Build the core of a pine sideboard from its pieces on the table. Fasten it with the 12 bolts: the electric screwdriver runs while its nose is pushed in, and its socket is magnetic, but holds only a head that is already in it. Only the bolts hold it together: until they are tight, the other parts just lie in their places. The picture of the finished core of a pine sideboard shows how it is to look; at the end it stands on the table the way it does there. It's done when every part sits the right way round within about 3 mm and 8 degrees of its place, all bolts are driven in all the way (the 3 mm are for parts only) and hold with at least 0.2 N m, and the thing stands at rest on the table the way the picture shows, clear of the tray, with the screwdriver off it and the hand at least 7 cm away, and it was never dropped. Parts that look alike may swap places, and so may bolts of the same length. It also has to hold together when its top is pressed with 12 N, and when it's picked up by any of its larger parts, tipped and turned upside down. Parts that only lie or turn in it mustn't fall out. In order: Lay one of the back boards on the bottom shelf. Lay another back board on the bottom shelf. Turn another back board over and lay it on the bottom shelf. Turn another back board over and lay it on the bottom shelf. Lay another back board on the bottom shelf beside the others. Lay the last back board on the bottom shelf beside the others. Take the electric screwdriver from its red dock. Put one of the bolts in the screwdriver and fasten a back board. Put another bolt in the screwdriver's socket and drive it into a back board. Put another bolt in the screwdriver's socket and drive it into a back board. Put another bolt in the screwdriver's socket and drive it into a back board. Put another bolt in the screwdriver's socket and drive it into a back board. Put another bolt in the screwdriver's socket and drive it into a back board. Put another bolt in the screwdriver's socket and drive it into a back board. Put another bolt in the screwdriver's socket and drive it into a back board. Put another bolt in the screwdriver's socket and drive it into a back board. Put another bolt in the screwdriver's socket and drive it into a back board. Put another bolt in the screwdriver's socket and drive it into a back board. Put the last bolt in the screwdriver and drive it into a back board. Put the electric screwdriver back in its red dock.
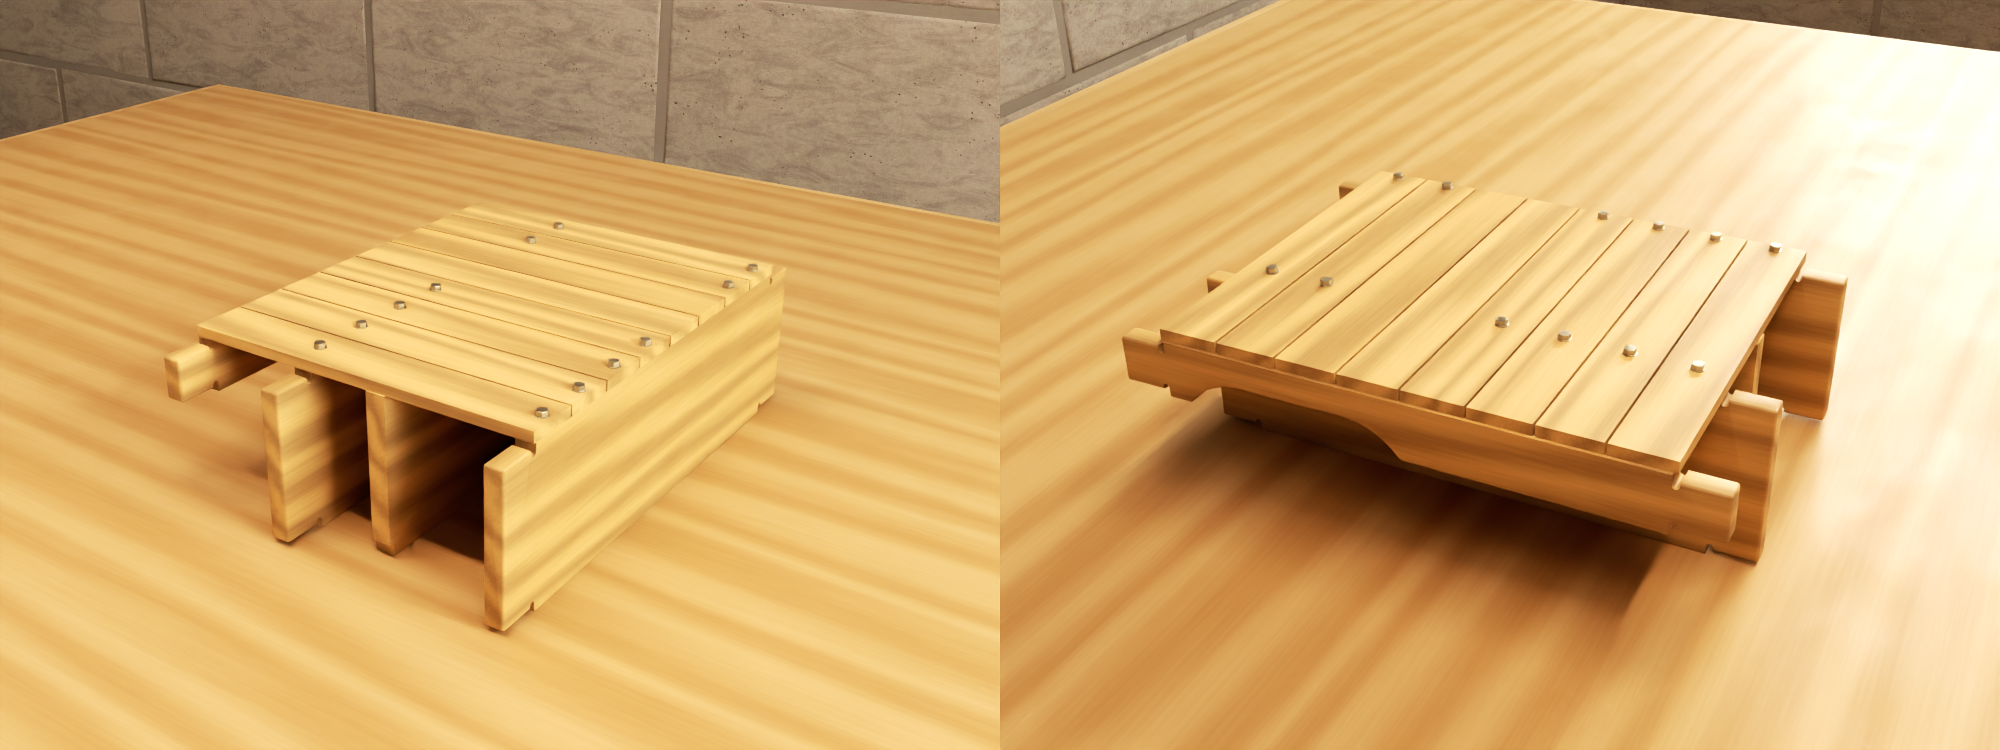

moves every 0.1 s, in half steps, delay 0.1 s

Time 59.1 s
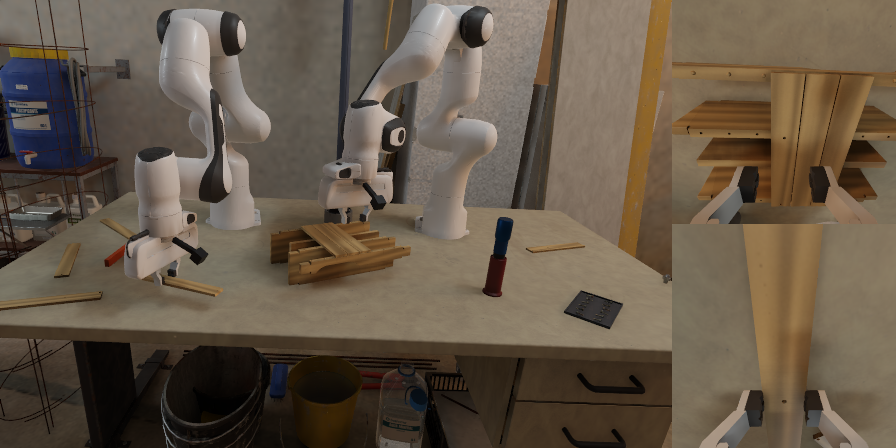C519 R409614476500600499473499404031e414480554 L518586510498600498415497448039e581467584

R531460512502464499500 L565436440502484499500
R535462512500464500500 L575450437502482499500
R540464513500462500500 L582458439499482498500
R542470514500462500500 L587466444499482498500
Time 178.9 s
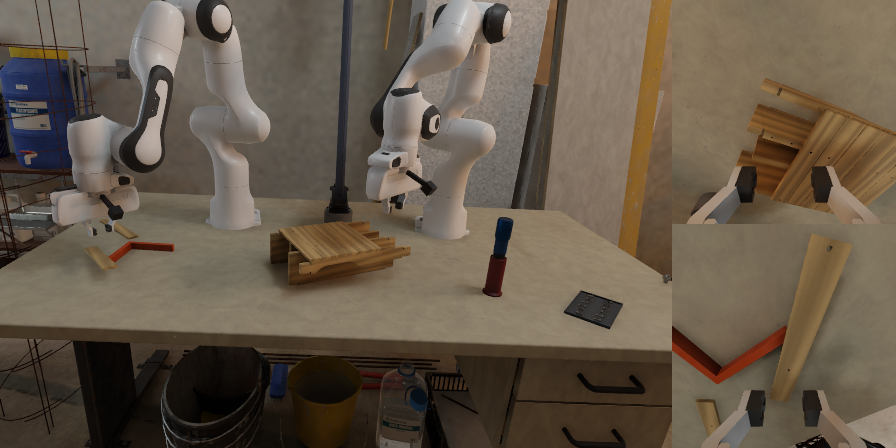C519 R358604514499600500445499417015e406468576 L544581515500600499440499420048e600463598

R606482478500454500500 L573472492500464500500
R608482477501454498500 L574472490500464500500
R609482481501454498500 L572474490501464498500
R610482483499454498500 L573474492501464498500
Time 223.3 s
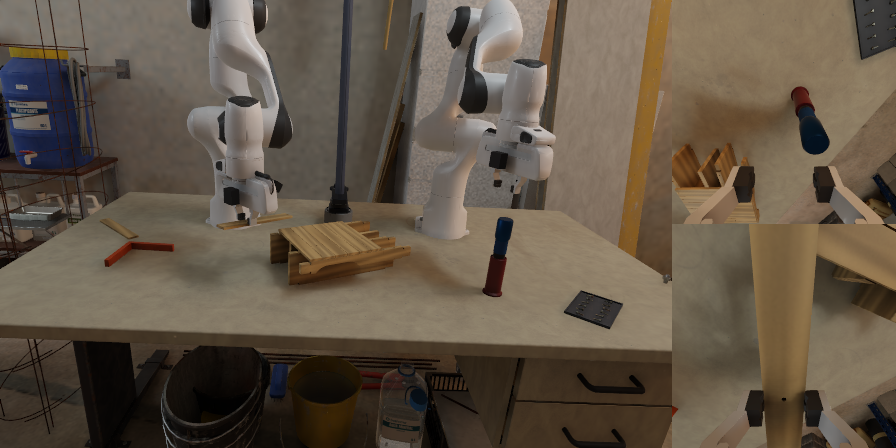C519 R453591507500600500579500438031e423464591 L606564509499600500543501410046e611465619

R605496510500460500500
R604496512500460500500
R603498515499458498500
R603498515501458498500
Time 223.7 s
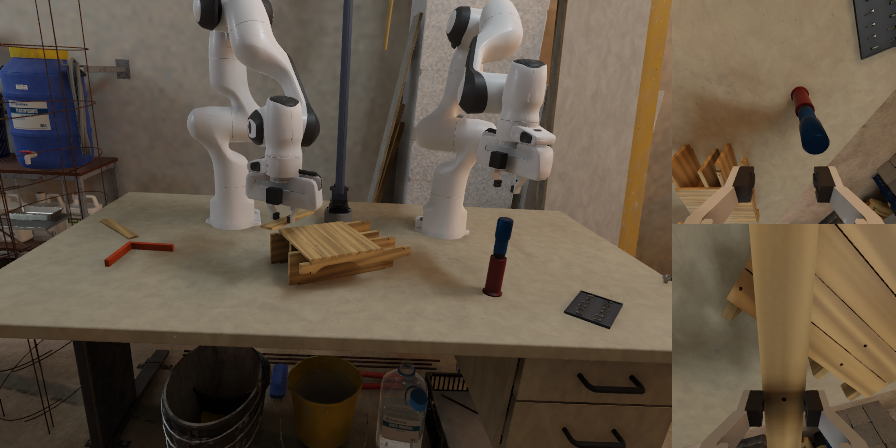C519 R476590510500600500594500466031e428465587 L606564509499600500543501410046e611465619

R605498516501460498500
R606498518499460498500
R605500522499458498500
R605502522500458500500
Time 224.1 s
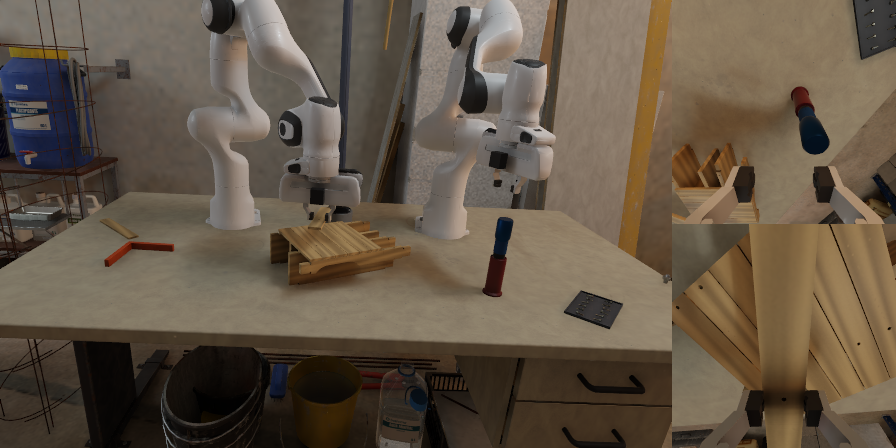C519 R498590514500600500600500496031e435468582 L606564509499600500543500410046e611465619

R605504522500458500500
R604508525499458498500
R602512527499460498500
R587522526499464498500
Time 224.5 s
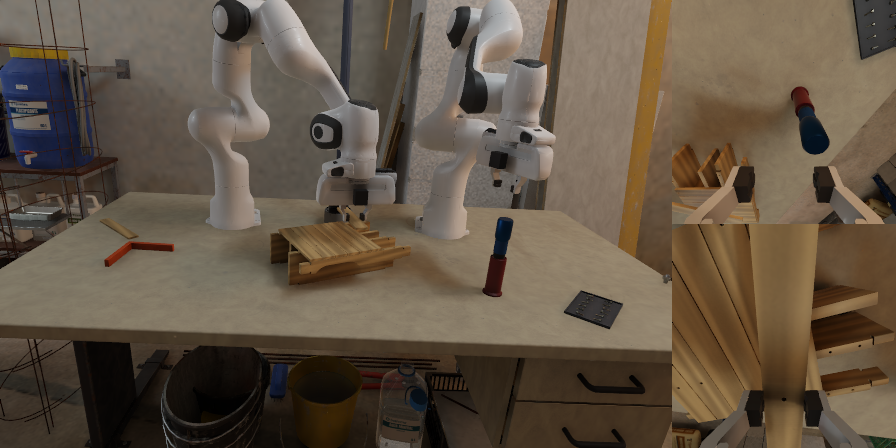C519 R521591519500600501596500527031e443472575 L606563509499600500543500410046e611465619

R568528525499470498500e539526478
R541528517501478498500
R519524509499486498500
R504516499
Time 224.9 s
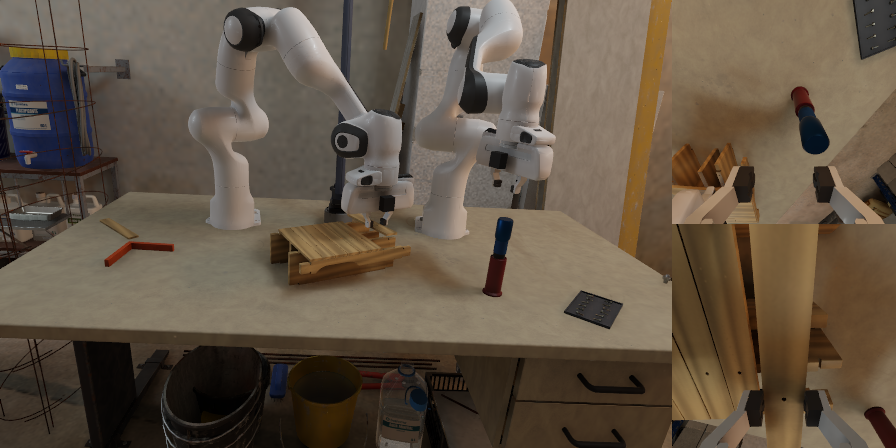C519 R531597523500600501590499544031e449477571 L606564509499600500543500410046e611465619

hold
R499500498500500500500
R498500501
hold
hold
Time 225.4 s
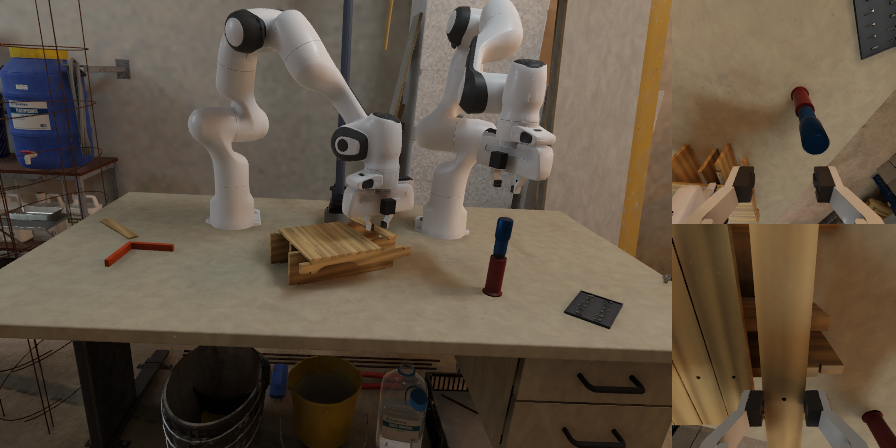C519 R531598523501600501589499545031e449477571 L606564509499600500543501410046e611465619

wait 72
R500500500502500501500
R500498500503500503500
R500498500506500505500
R499498502508500506500
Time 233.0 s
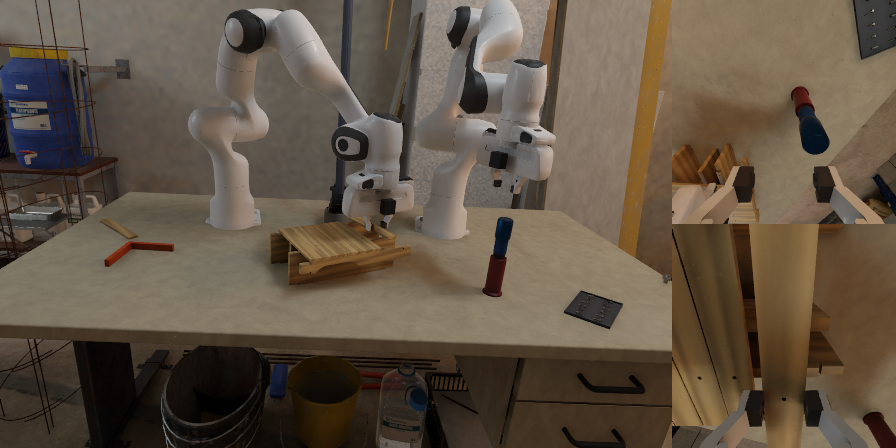C519 R531597523499600502589500545031e450477570 L606564509499600500543501410046e611465619

R498500501508500506500
R499500498506500505500
hold
hold
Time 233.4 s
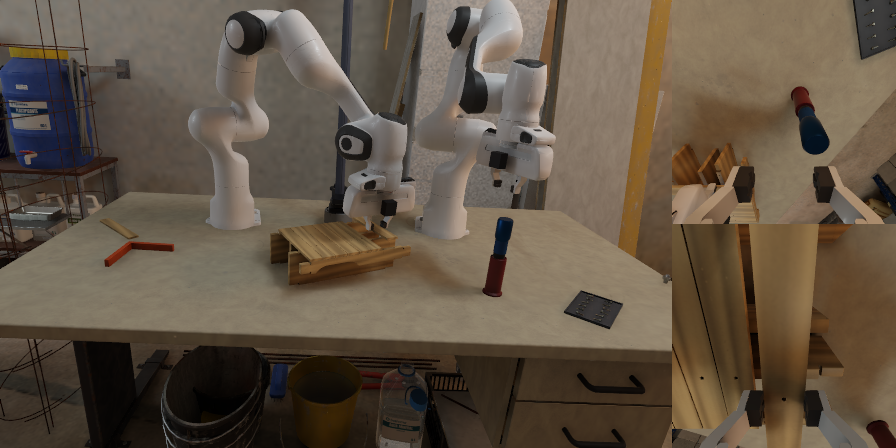C519 R531598523495600507589501545031e450478569 L606564509499600500543501410046e611465619

hold
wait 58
R498502499
R493506496
R488512495
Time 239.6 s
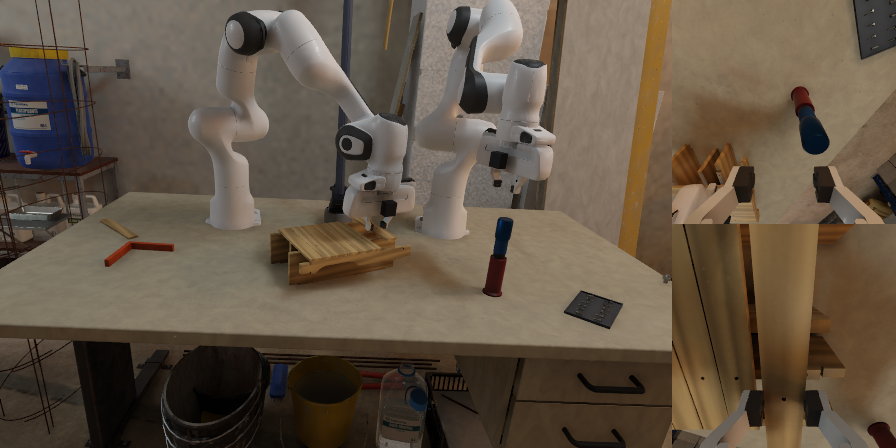C519 R530598523495600507589501545031e450478569 L606564509499600500543501410046e611465619

R488518495
R491520497
R495516497
R498510499
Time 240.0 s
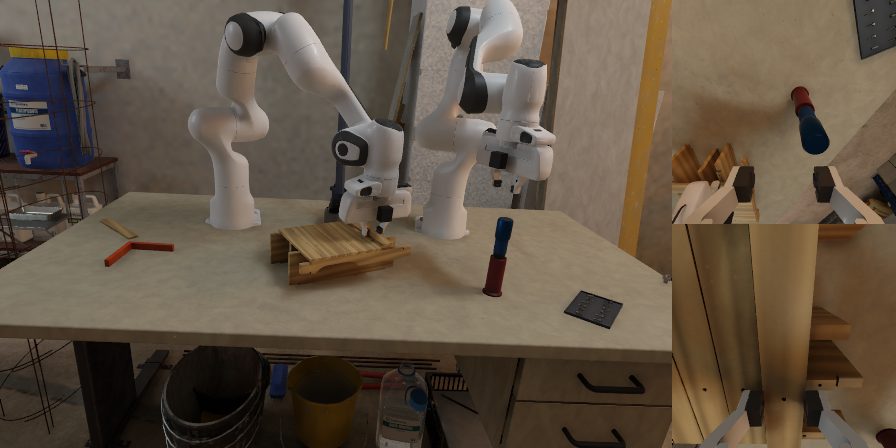C519 R528602522495600507589501545031e450479567 L606564509499600500543501410046e611465619

R500506500
R500504500
hold
R498502499
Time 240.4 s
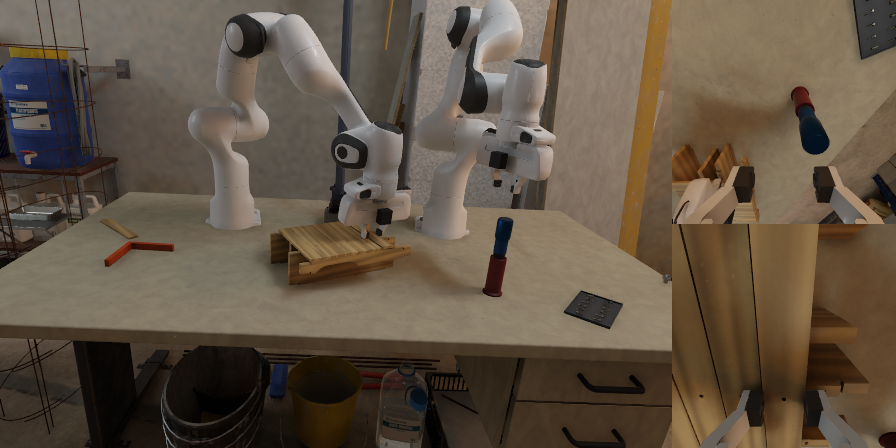C519 R528603522496600507589501545031e451480567 L606564509499600500543501410046e611465619

hold
R500502500500500500514
R500502500500500500509
hold
hold
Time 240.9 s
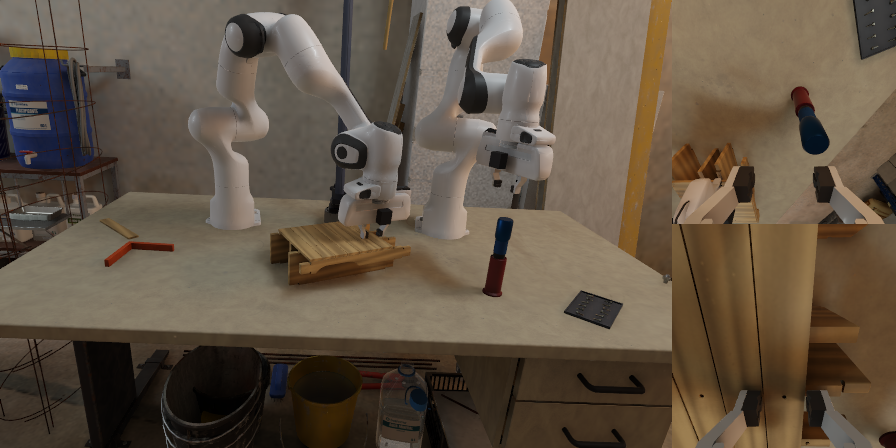C519 R528603522496600507589501545044e451480567 L606564509499600500543501410046e611465619

hold
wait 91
R500492500
R499480498
R493466483499506498500
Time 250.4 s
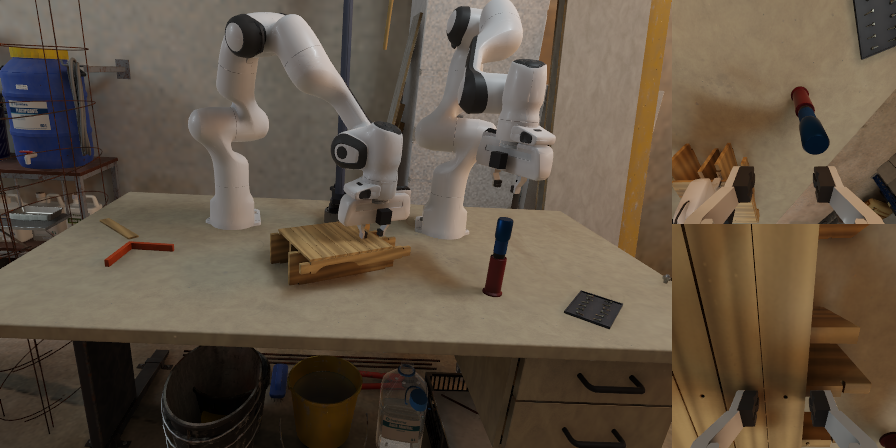C519 R528602522495600507589501545040e450479567 L606564509499600500543501410046e611465619

R481462464500512500500
R459472441500522500500
R441486424500528500504
R427498420500532500500
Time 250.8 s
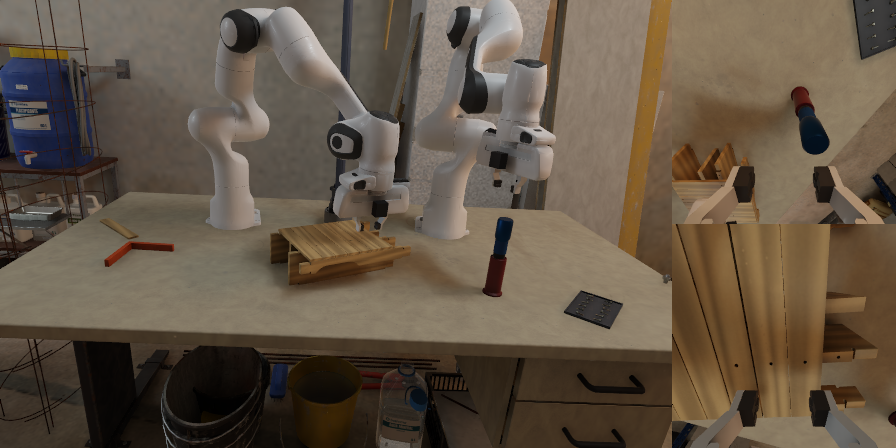C519 R522595512497600507594501534040e446477567 L606564509499600500543501410046e611465619

R423502425500532500500
R417504433499534498500
R413506441499534498500
R408508451498532501500
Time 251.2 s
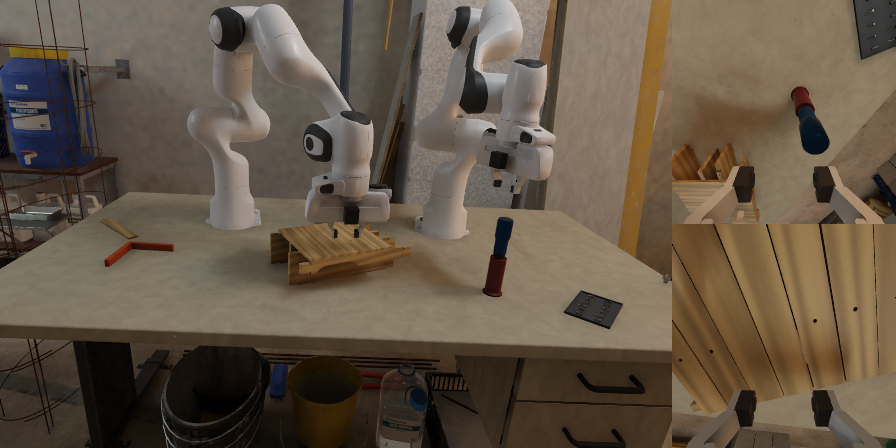C519 R505596497499600507600500510044e440476565 L606564509499600500543501410046e611465619

R406508458498532501500
R400510466498532501500
R396510473498532501500
R394510482498532501500
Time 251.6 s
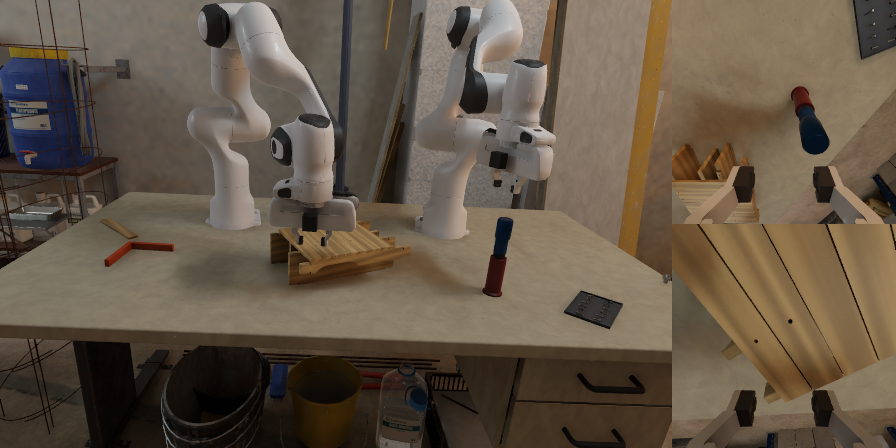C519 R484598488501600506599500485044e434475565 L606564509499600500543501410046e611465619

R392510489501532502500e479488513
R393510497501534502500
R395508505498534501504
R395510511498532501500
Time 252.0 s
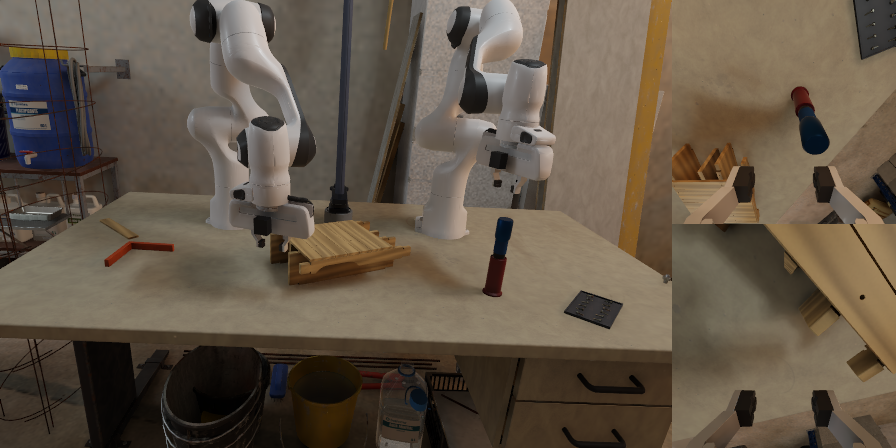C519 R461600487502600506592500461044e429472568 L606564509499600500543501410046e611465619

R396510517499532502500
R394510524501532502500
R394510528500532500500
R397510533499532502500
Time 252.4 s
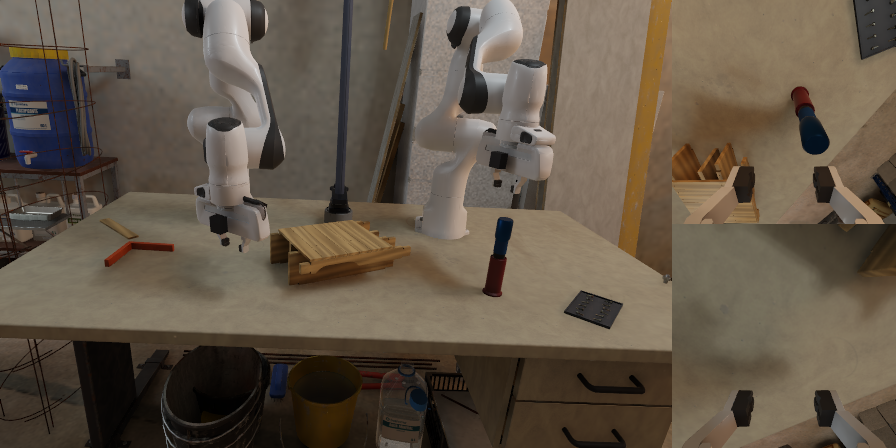C519 R438602491503600504580500440048e423470571 L606564509499600500543501410046e611465619

R400510537499532502503
R403508540501532502500
R403508546501534502500
R406508550501532502500
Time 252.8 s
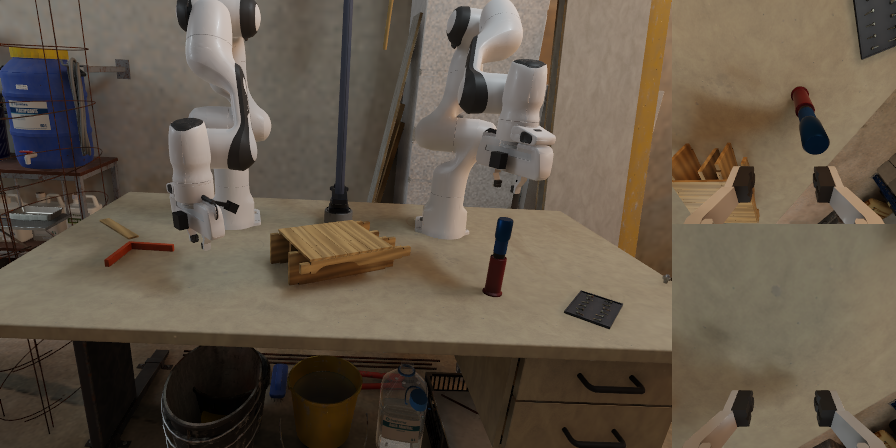C519 R416604499503600503563500422051e417468576 L606564509499600500543501410046e611465619

R407510551501532502496
R408510555501532502500
R409510559499532502500
R412510562499534502500
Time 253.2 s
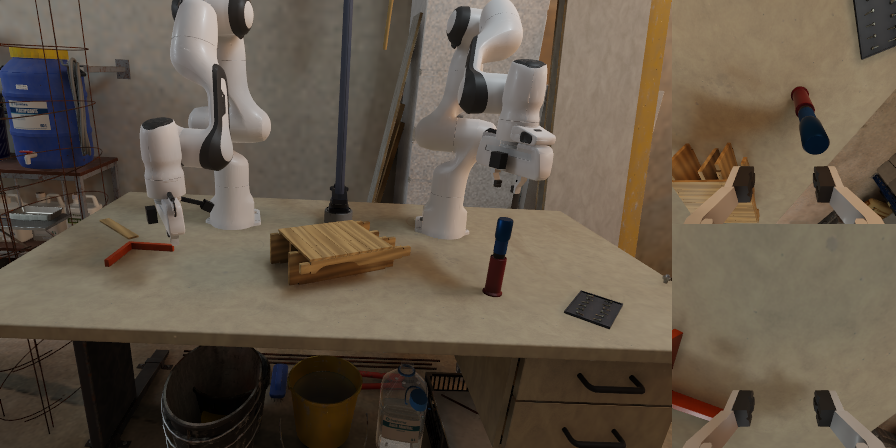C519 R396606510503600501542500409047e413466580 L606564509499600500543501410046e611465619

R415510564501534502500
R415510566501532502500
R416508567501532502500
R417508571501532502500
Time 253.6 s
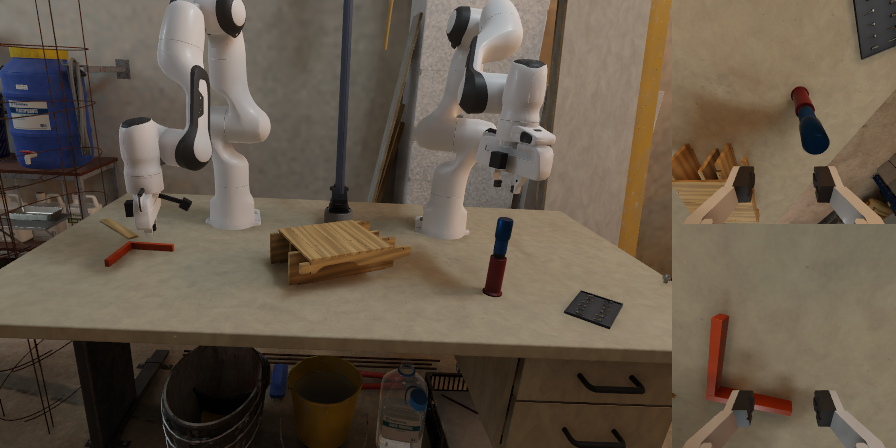C519 R378608524503600500519500402047e408466584 L606564509499600500543501410046e611465619

R419508571501532502500
R422510574501532502500
R422510574501534502500
R423510576501534502500
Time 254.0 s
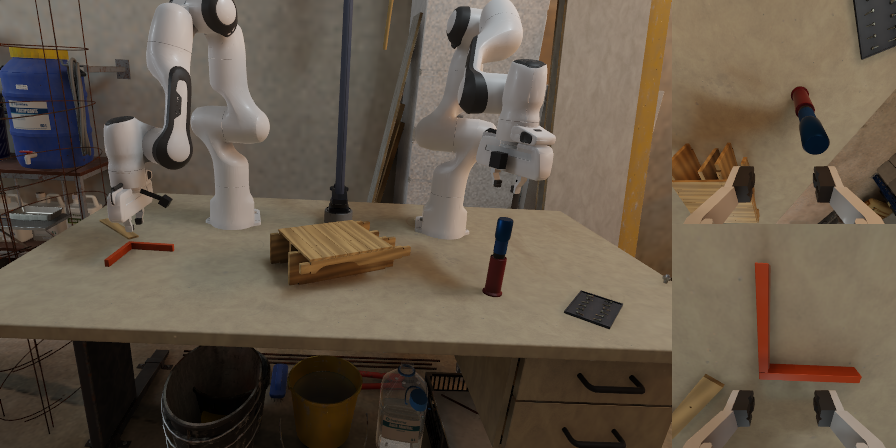C519 R361609540502600499494499400047e403466587 L606564509499600500543501410046e611465619

R425510577501532502500
R428510579502532501500
R428510580502534501500
R429510582501534502500
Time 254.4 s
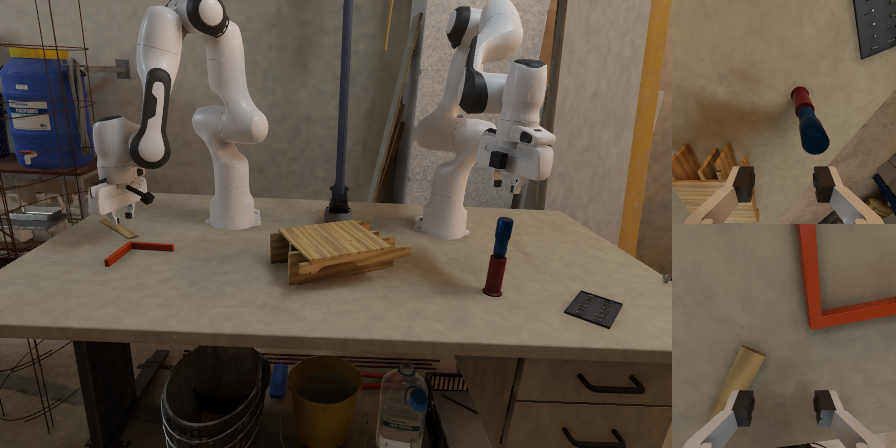C519 R345611557502600499470500405047e398467587 L606564509499600500543501410046e611465619

R433512583501532502500
R436514584503532503500
R438516586503532503500
R444516578501530502500
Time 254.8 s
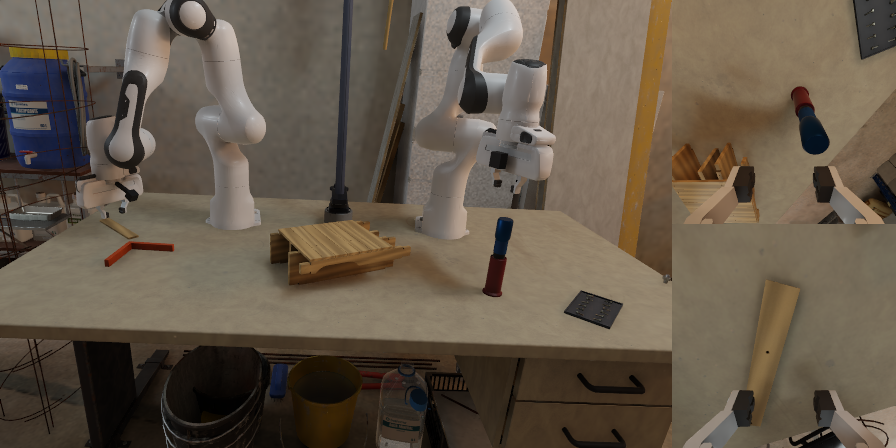C519 R331614575500600499448500415047e390470585 L606564509499600500543500410046e611465619

R453514567501526502500e464518486
R470514547502518501500
R483512528502510499500
R493508511500506500500
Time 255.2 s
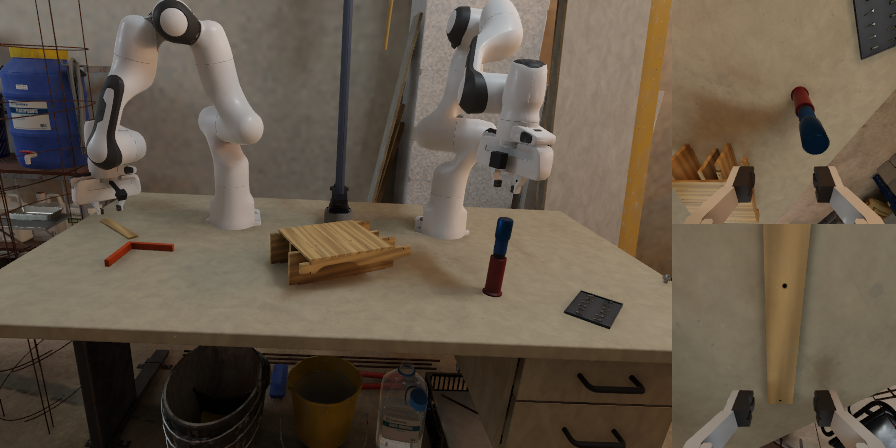C519 R322617588500600500434500425047e384473583 L606564509499600500543500410046e611465619

hold
R500500500
hold
hold
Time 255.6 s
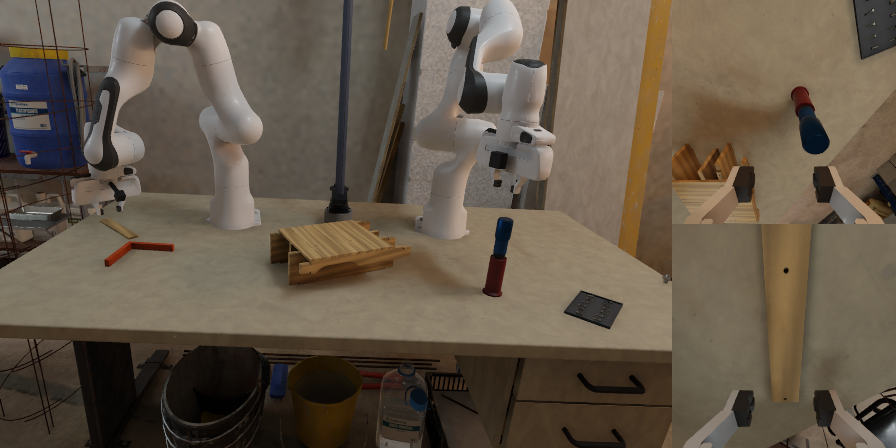C519 R322617589500600500433500426047e383473583 L606564509499600500543501410046e611465619

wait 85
L499500498500500500505
R503504497 L501500491499504504500
R506508494 L505502482497508509506
R513516488 L509508462491516519500
R517524480 L514514443488524531506
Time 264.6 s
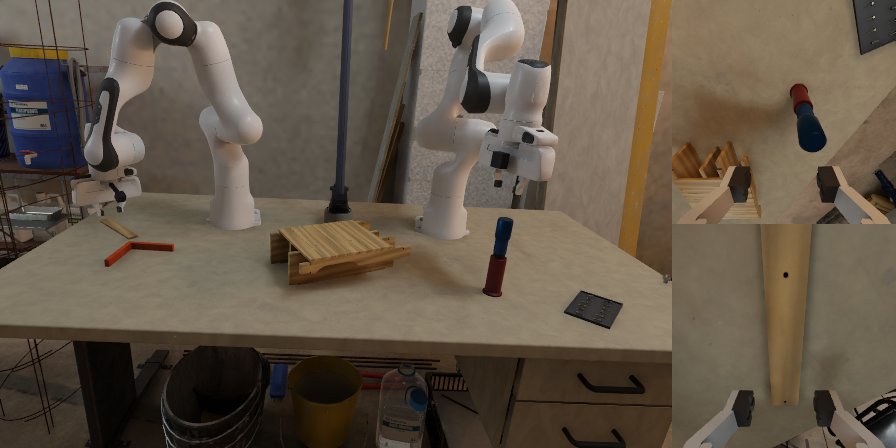C519 R323619588500600500433499426047e382474582 L607564506494600499539501408052e612465615

R516528483 L519518433489530539500
R508524491 L524522428491532545500
R501518498500500500500 L525528432491530545506e476502386
R499512498 L528532441494528542500
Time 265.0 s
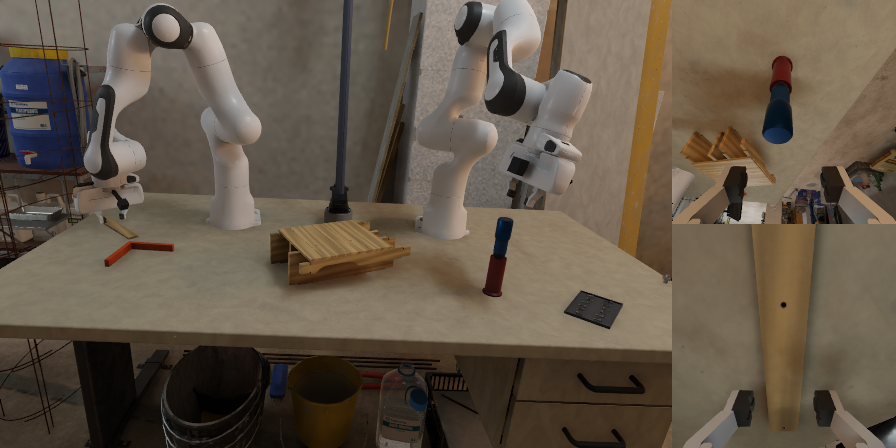C519 R325624585500600500433500426047e379477579 L611568492465593497516503401063e611464595

R500508500 L527528446495526539500
R500508500 L524536449496528541500e394558332
R500508500 L529558458500534548500
R500506500 L530582481507538556500
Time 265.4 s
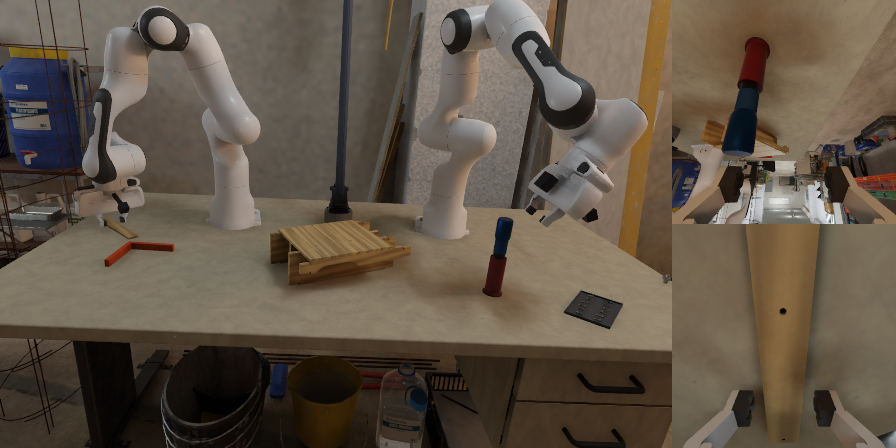C519 R325626584499600500433500426047e377478578 L617576481439579505493501400064e592475560

R500504500 L526590511512538559500
R500502500 L523582533515534556500
L514570540515530550500
R500500500500500500460 L507554536514524538500
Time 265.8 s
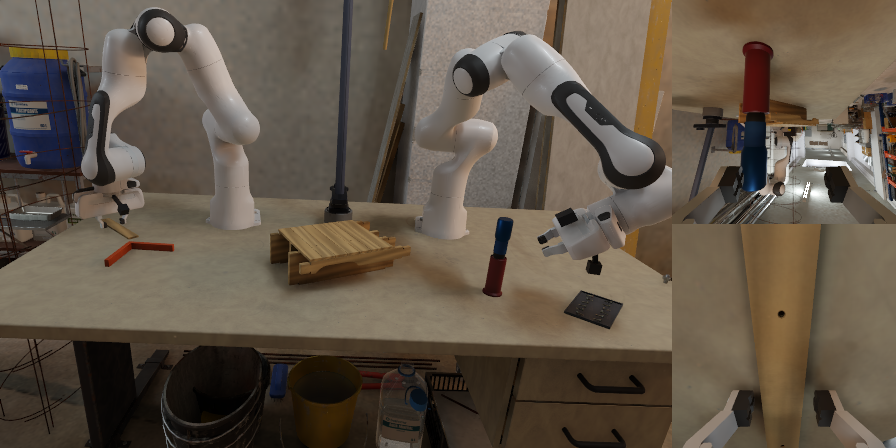C519 R325627585500600500433500426047e376479578 L621593483419549531465500406064e603499536

R500500500500500500460 L503536524511516524500
R500500500500500500460 L499518511506508513500
R500498500498500501462 L499508504504502505500
hold
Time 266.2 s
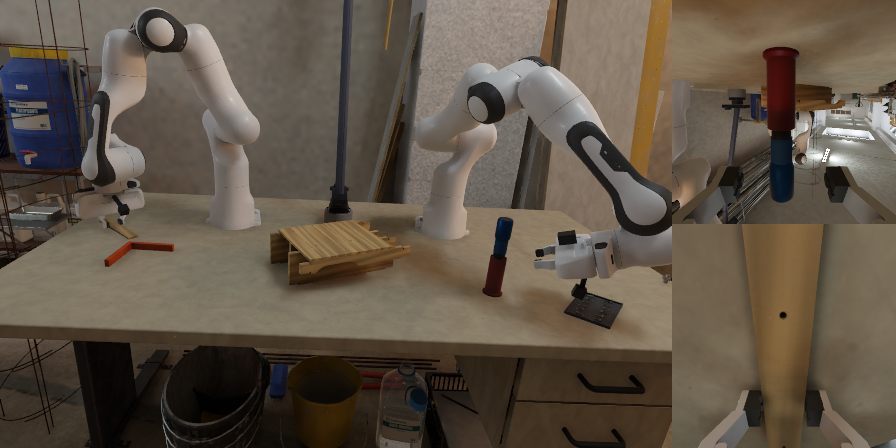C519 R325627584500600500433500426031e376479578 L622600487416534542455500411064e608507532

R500500500500500500500
hold
hold
hold
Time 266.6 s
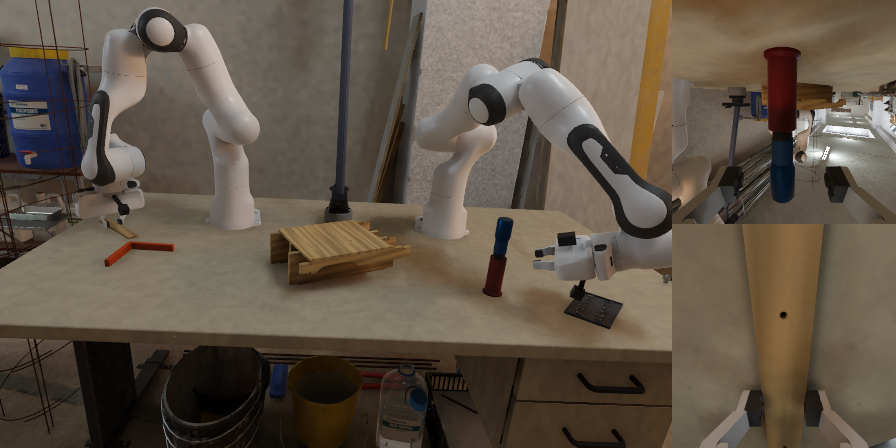C519 R325627584500600500433500426031e376479578 L622600487416534542456500410064e608507532

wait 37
R498490501 L495500504
R500478500 L484500509
R507460489 L469500516500502500500
R520448475500502500500 L456500522
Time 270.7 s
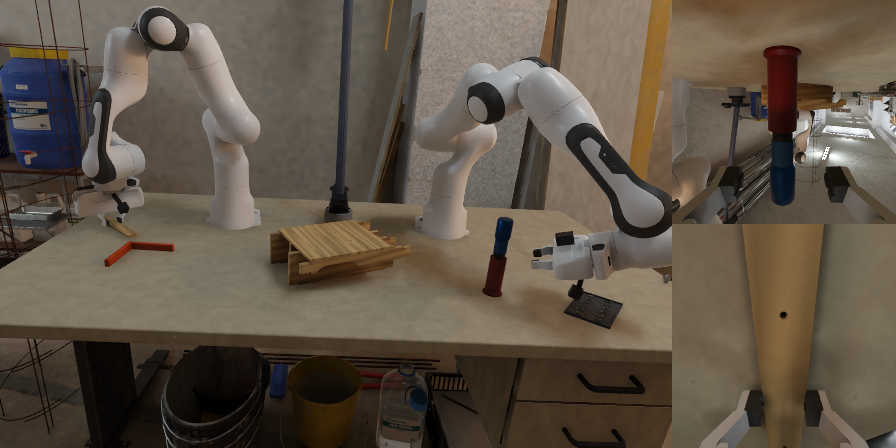C519 R325624584500600500433500426031e381476579 L620600489416534542456500410064e606505533

R537448451 L451500525
R554460431500504500500 L453498525
R565468419500504500500 L460500521
R569472418500504500500 L465500517e476484510
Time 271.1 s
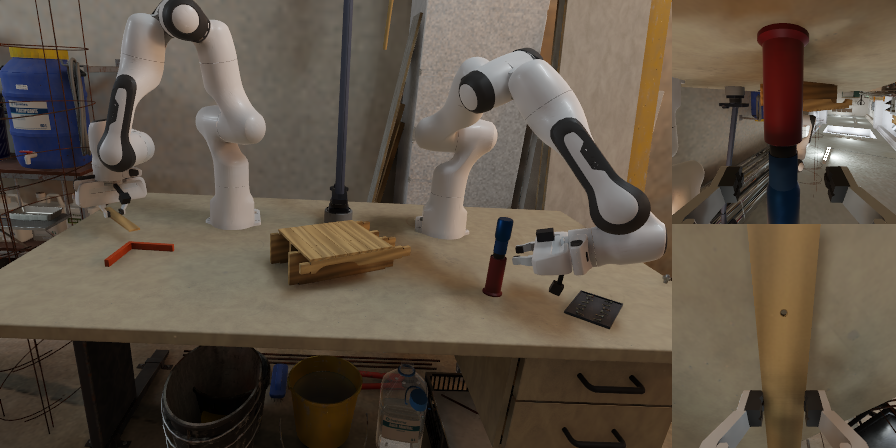C519 R334614573499600500431499428031e395468585 L610600494416533542455500411064e601499536

R572474420500504500500 L471500515
R575476423 L476498511
R577478424498502499500 L484500509
R577480424498504499500 L487502506500500500460
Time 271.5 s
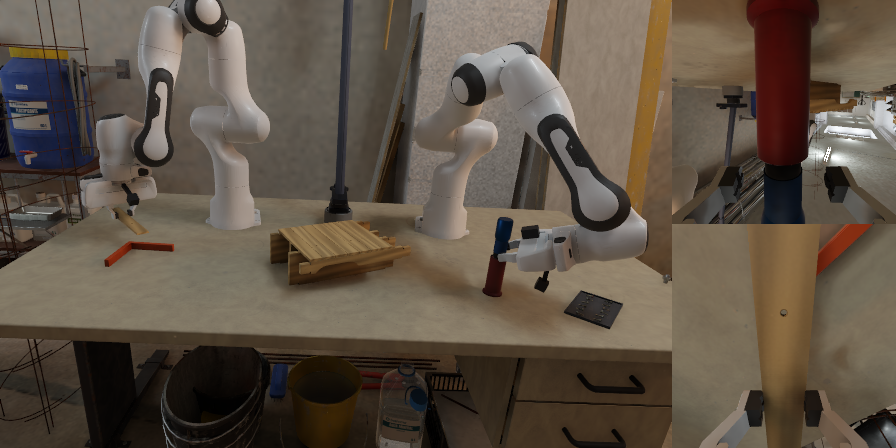C519 R350609556499600501429500430031e401465594 L604600497416534543455500411064e597497538

R578482426498504499500 L493500504500500500460
R578482426498504499500 L498498501500500500460
R582482427499504498500 L500500500500500500460
R585482428 L500500500500500500460
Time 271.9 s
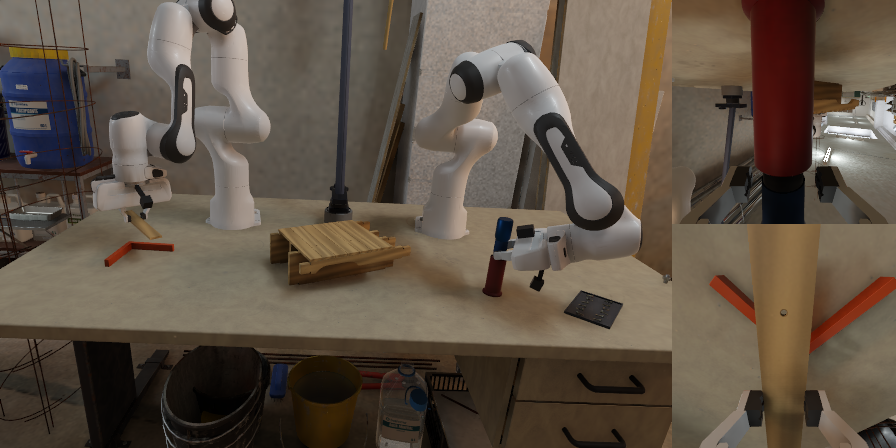C519 R367606540499600500426499433031e405464596 L603600497416534543455500411035e597496538

R585482430499502498500 L499500498500500500490
R584484433498504499500 L499500498500500500490
R586484434498504499500 L499500498500500500490
R589484435500504500500
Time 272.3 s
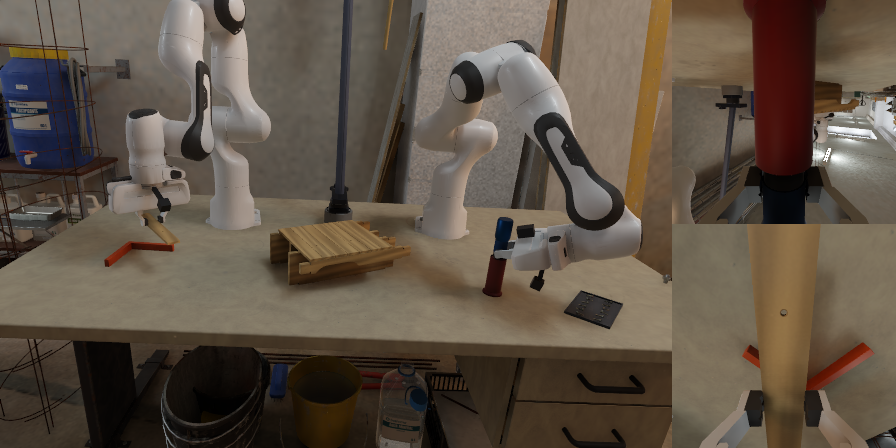C519 R385602525499600500424499435031e409464594 L603600498416534543455501411031e597496538

R590486437500504500500
R591488441499504498500
R594488446
R597488447499502498500
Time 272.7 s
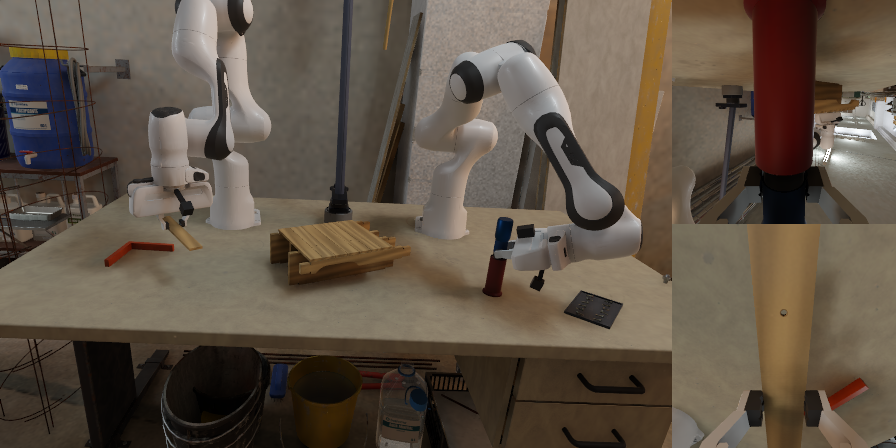C519 R405599513499600500422499438031e414464589 L603600498416534543455501411031e597496538

R598488451500504500500
R599486455498504501500
R600488459498504501500
R603488462499504498500
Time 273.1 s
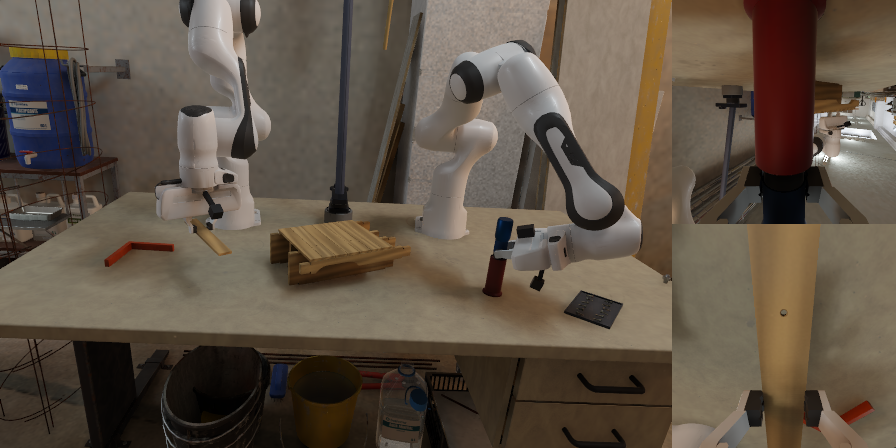C519 R426597503498600500420498440031e420465584 L603600498416534543455501411031e597496538

R603488468
R604488472499502498500
R606490478500504500500
R610490483498504501500
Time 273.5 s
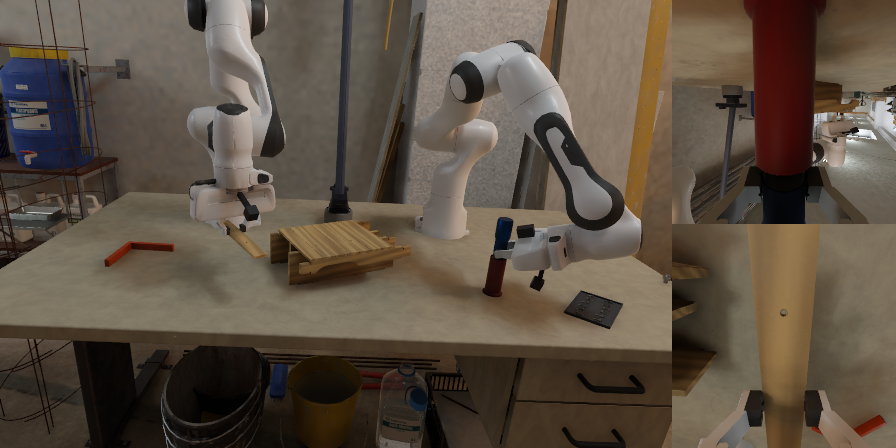C519 R449594496499600500418499443031e426467580 L603600498416534543455501411031e597496538

R608490492498504499500
R608492498499504498500
R607492507
R607492515500502500500
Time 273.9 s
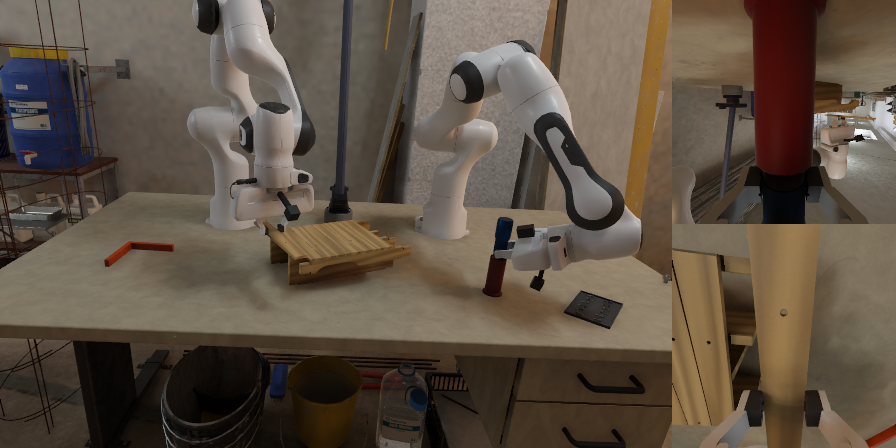C519 R472592495499600500416499446031e432469576 L603600498416534543455501411031e597496538

R606492524500504500500
R604494533500504500500
R601494542499504498500
R594496549499504498500
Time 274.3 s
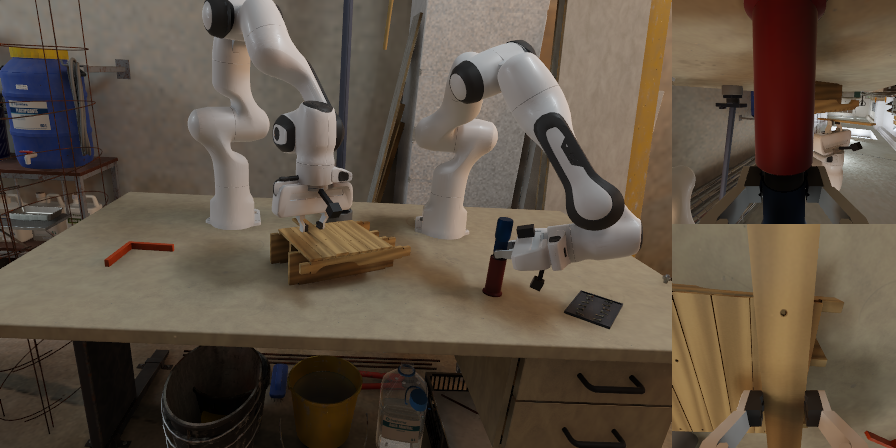C519 R495591501498600500414498448031e438470576 L603600498416534543455501411031e597496538

R588498557
R586500564500502500500
R581502574500504500500
R573506580500504500500
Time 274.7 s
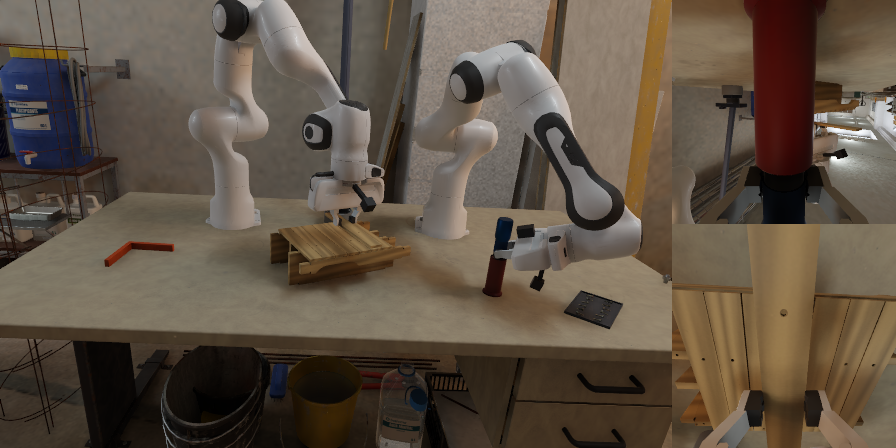C519 R514591514498600499413498451031e443471578 L603600498416534543455501411031e597496538

R564508585499504498500
R555512590
R545516585502502499500
R535522573502504499500
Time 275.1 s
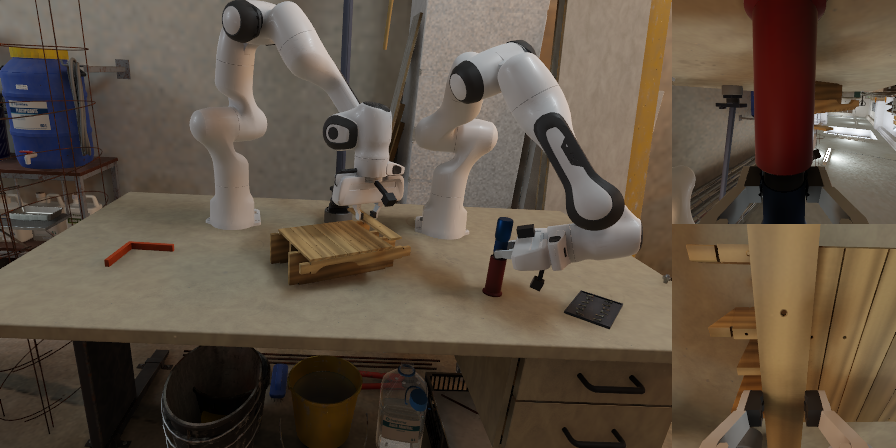C519 R527593532499600499411498454031e447472581 L603600498416534543455501411031e597496538

R522526550
R511524528500500500500
R503514510
hold
